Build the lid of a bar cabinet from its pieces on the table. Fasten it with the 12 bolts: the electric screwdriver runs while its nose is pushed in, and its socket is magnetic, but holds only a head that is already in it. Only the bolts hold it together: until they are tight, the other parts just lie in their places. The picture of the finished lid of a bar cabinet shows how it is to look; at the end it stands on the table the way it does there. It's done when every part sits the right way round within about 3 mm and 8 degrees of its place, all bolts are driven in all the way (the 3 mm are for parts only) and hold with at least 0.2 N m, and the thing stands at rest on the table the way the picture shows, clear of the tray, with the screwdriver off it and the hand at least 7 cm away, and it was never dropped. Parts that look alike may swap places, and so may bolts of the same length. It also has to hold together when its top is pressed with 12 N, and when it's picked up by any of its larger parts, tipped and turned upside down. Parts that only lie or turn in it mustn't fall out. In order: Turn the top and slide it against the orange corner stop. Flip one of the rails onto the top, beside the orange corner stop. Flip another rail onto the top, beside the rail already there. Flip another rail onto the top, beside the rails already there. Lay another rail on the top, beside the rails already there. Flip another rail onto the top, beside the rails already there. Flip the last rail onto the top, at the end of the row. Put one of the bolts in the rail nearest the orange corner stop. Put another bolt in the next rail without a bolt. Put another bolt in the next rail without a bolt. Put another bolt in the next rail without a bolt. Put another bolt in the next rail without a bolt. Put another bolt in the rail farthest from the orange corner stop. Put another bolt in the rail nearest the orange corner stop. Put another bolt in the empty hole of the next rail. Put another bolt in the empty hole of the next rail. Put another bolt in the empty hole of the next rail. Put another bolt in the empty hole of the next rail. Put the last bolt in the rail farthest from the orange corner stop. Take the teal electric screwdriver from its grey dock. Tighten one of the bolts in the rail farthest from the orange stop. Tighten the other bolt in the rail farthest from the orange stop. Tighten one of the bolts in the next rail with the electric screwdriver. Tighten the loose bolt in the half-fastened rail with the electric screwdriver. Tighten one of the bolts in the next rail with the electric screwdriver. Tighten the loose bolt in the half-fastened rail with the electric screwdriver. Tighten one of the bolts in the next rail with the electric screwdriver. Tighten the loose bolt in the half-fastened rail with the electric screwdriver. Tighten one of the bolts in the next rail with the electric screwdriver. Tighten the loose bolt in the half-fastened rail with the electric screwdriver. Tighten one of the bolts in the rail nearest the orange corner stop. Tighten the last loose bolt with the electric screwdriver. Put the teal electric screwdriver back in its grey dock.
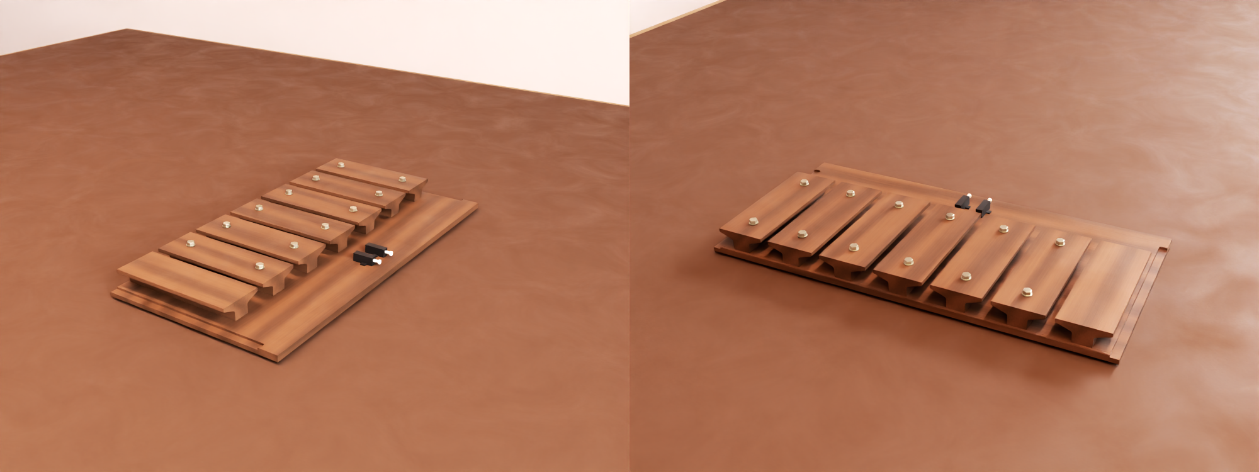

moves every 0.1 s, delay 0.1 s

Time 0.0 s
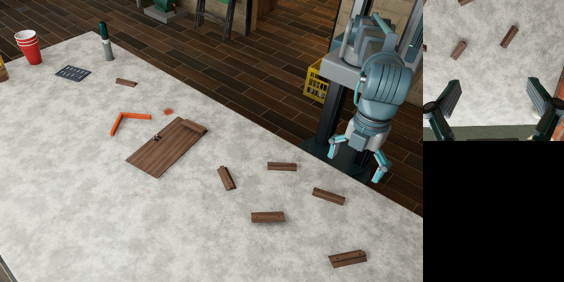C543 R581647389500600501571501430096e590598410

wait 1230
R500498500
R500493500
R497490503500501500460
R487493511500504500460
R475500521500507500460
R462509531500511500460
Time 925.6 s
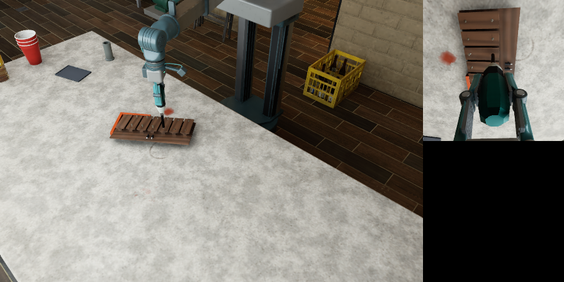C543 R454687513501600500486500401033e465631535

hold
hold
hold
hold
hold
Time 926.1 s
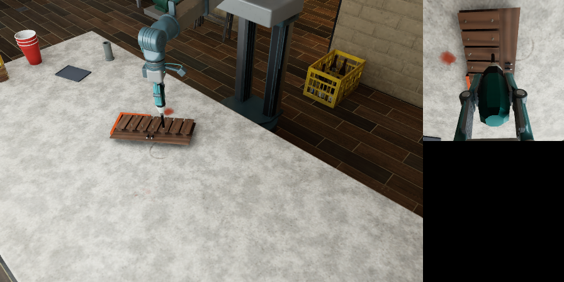C543 R454687513501600500486500401033e465631535

hold
hold
hold
hold
hold
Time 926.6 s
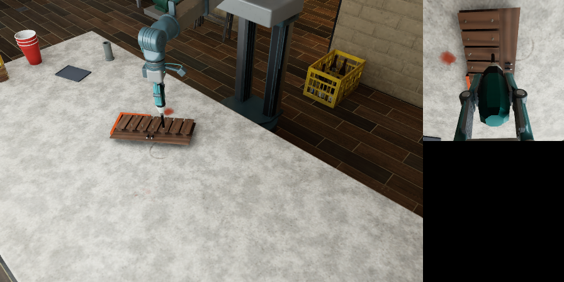C543 R454687513501600500486500401033e465631535

hold
hold
hold
hold
hold
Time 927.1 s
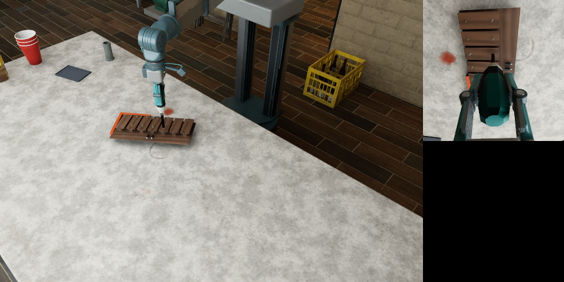C543 R454687513501600500486500401033e465631535

hold
hold
hold
hold
hold
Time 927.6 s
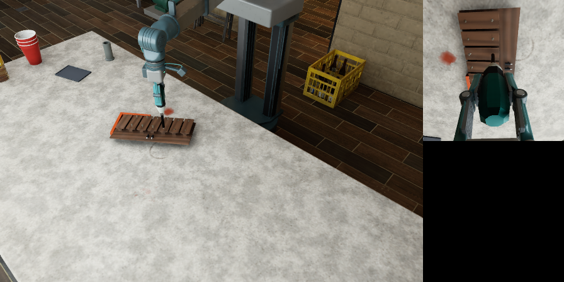C543 R454687513501600500486500401033e465631535

hold
hold
hold
hold
hold
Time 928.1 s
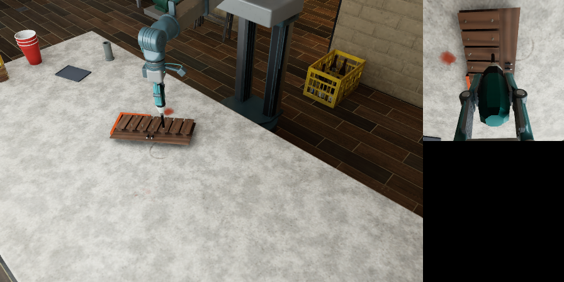C543 R454687513501600500486500401033e465631535

hold
hold
hold
hold
hold
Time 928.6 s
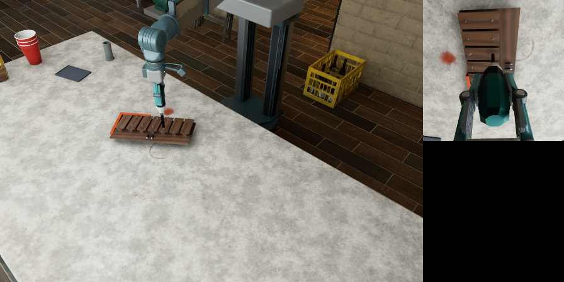C543 R454687513501600500486500401033e465631535

hold
hold
hold
hold
hold
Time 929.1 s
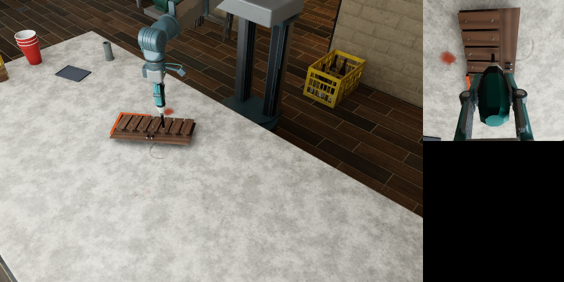C543 R454687513501600500486500401033e465631535

hold
hold
hold
hold
hold
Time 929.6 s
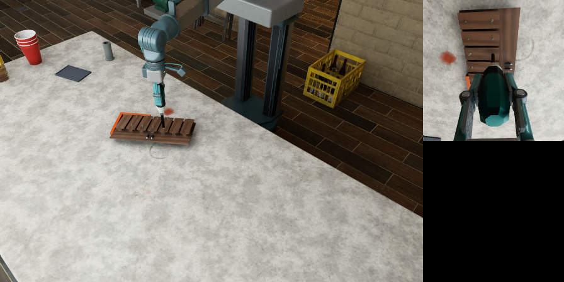C543 R454687513501600500486500401033e465631535

hold
hold
hold
hold
hold
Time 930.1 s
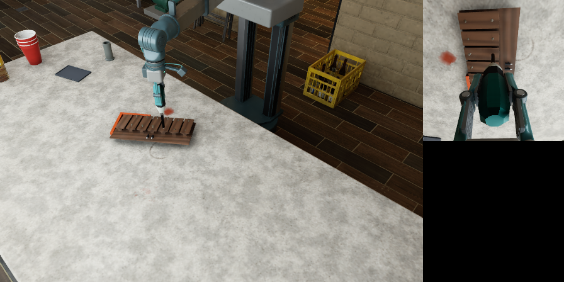C543 R454687513501600500486500401033e465631535

hold
hold
hold
hold
hold
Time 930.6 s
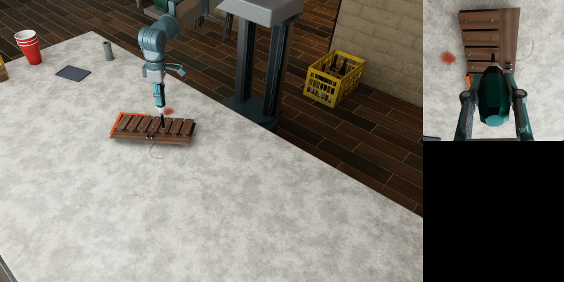C543 R454687513501600500486500401033e465631535

hold
hold
hold
hold
hold
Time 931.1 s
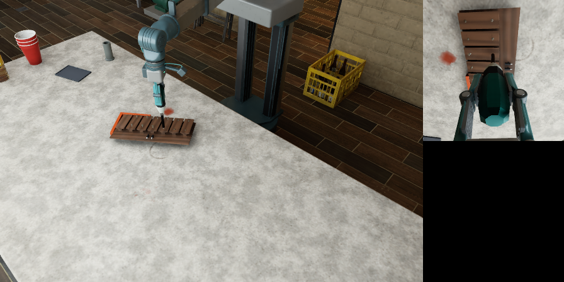C543 R454687513501600500486500401033e465631535

hold
hold
hold
hold
hold
